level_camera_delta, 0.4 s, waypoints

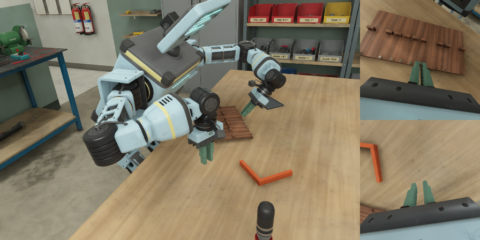R 46 567 785, 0 100 0, -78 0 -63, 17. L 255 637 1223, -65 76 -5, -7 1 100, 6. Base. Camera 674, -3 47 88, 100 7 0

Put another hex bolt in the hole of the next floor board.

R500500500500500500500 L500502500500500500494 B500500500
